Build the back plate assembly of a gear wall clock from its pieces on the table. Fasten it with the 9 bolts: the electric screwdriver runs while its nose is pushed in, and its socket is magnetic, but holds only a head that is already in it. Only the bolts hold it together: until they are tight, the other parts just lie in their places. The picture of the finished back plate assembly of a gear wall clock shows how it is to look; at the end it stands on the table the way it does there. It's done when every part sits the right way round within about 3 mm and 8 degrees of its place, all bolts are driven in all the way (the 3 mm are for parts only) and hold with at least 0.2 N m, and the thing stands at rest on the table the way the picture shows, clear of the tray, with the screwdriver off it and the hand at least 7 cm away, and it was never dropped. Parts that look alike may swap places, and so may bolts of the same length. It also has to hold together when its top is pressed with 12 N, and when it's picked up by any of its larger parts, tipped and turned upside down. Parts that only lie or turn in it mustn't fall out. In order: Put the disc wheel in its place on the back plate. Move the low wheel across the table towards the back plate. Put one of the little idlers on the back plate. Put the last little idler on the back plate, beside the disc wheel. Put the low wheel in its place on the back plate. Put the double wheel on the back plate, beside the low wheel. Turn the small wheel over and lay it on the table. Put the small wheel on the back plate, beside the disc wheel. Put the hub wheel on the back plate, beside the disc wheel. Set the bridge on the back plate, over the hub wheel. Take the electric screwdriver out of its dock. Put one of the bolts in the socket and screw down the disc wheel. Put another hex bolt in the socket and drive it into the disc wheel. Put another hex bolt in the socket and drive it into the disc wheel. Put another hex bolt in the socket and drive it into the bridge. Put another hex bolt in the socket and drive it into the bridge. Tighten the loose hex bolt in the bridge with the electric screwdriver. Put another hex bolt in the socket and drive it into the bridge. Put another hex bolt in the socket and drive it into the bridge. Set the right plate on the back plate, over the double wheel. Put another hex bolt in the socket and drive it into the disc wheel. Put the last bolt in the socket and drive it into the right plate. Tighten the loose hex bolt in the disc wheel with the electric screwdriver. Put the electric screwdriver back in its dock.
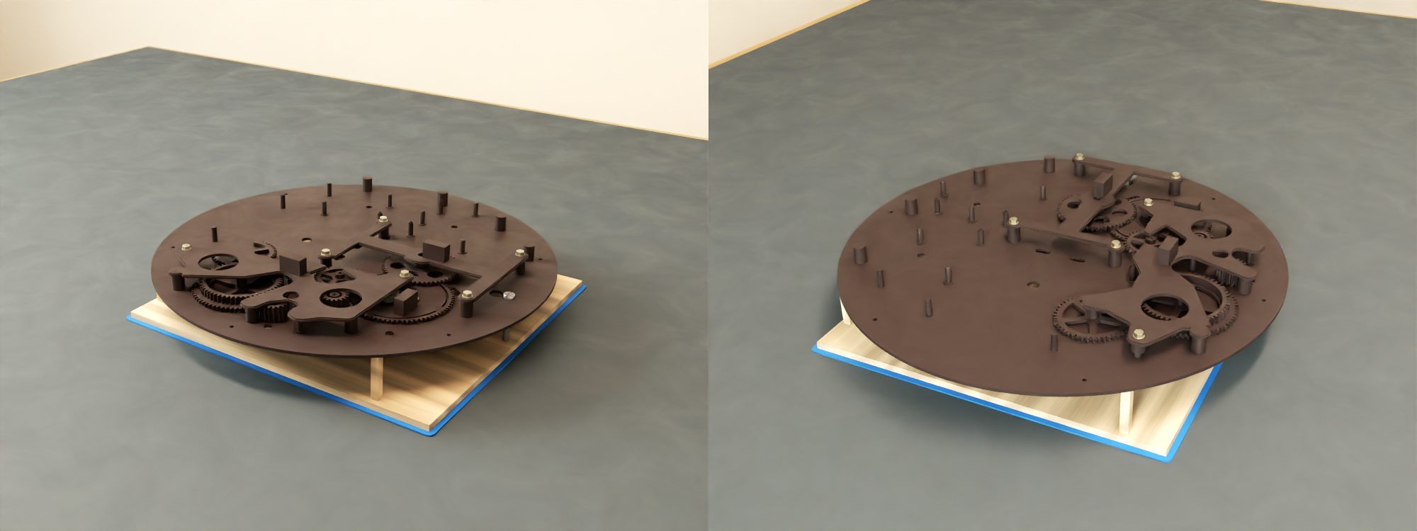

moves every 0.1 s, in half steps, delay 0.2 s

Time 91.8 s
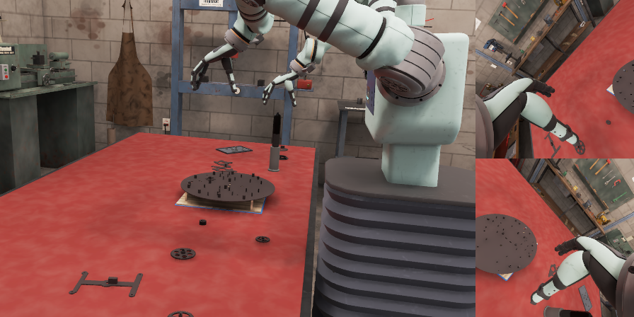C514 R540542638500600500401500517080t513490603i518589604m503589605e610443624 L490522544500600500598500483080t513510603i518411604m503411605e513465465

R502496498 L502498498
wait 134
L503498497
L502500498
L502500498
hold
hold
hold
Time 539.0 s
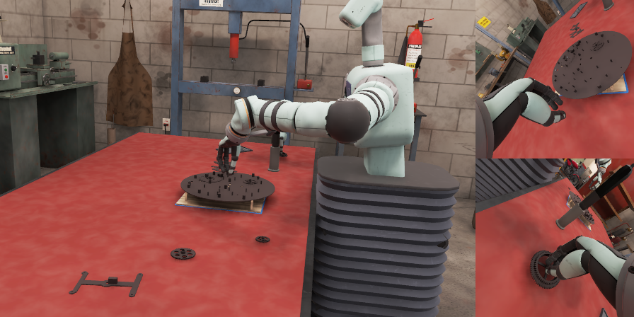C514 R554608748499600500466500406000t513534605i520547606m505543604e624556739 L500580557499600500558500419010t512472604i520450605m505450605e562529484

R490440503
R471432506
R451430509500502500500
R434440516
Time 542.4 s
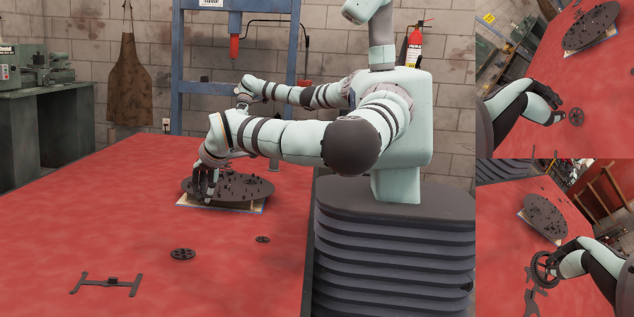C514 R508579689499600500463500407000t513534605i520547606m505543604e573540668 L487580490499600500557501418010t512472604i520450605m505450605e548529413

B501543499
B501534499
B500525499
B500515499
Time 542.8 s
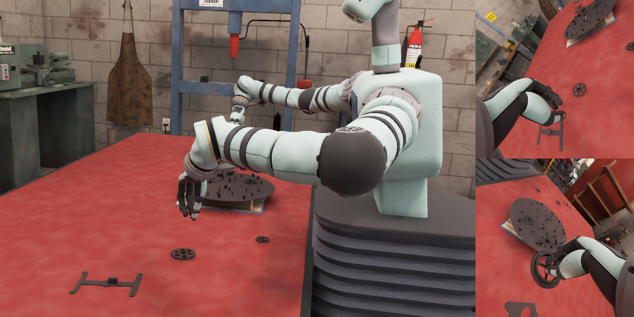C514 R504579668499600501463500407000t513534605i520547606m505543604e569540649 L483580469499600500557501418010t512472604i520450605m505450605e544529394

hold
hold
hold
hold
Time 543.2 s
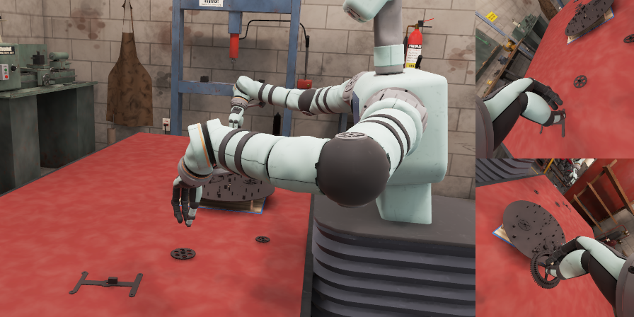C514 R504579664499600500463500407000t513534605i520547606m505543604e569540645 L482580464499600500557501418010t512472604i520450605m505450605e543529391

hold
hold
hold
hold
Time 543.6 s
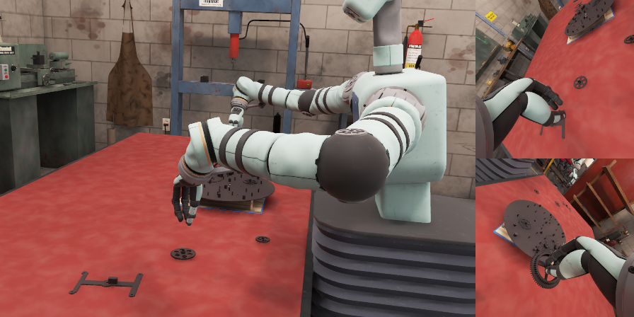C514 R504580664499600500463500407000t513534605i520547606m505543604e569540645 L482580465499600500557500418010t512472604i520450605m505450605e543529391

hold
hold
hold
hold
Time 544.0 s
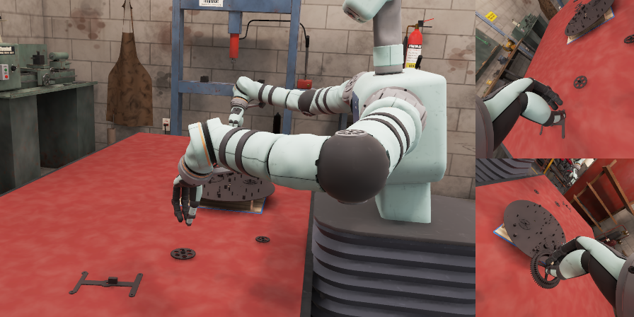C514 R504580664499600500463500407000t513534605i520547606m505543604e569540645 L482580465499600500557500418010t512472604i520450605m505450605e543529391

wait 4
R503498495
R506502485
R508508472
R512514462
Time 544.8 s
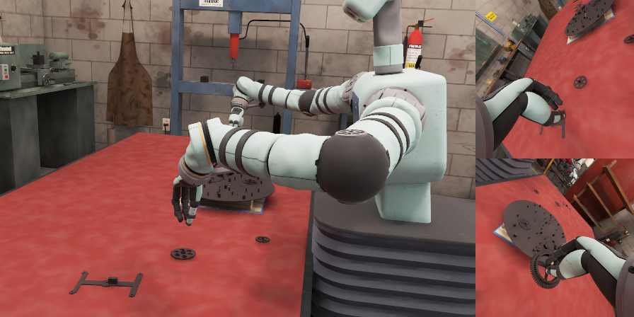C514 R504580663499600500463500407000t513534605i520547606m505543604e570541646 L482580465499600500557500418010t512472604i520450605m505450605e543529391

R516518451
R521524442
R522530436498498500500m500501501
R521532434
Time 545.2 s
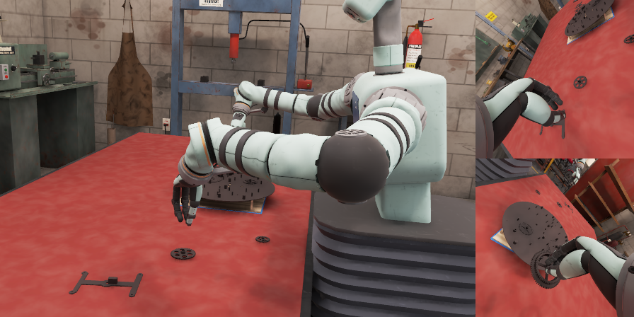C514 R507585653499600501463501407000t513534605i520547606m505542604e580546647 L482580465499600500557500418010t512472604i520450605m505450605e543529391

R520530436
R515528445
R511526458t500502499
R509524468
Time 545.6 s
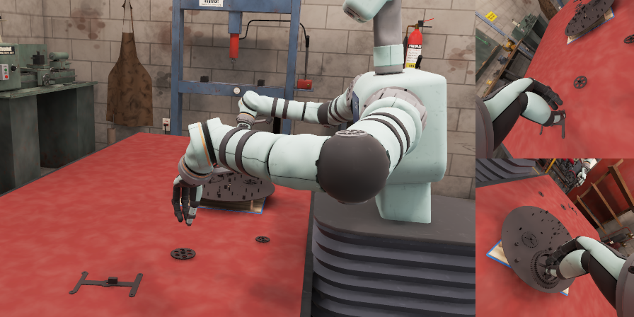C514 R511592639499600501463500407000t513535605i520547606m505543605e588552647 L482580465499600500557500418010t512472604i520450605m505450605e543529391

R507524479
R504522489
R501514496
R500506498
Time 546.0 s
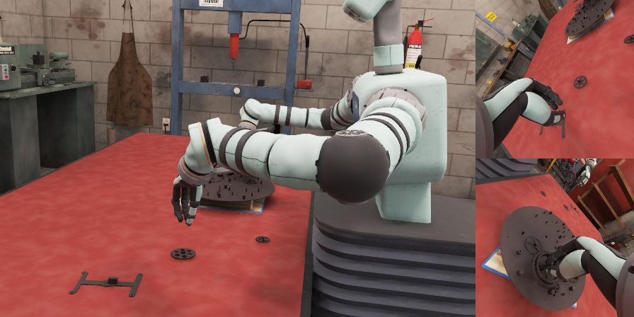C514 R512598635499600500463500407000t512535604i520547606m505543605e589555645 L482580465499600500557500418010t512472604i520450605m505450605e543529391

hold
hold
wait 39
R502498502496502499500
R503500504491504495500
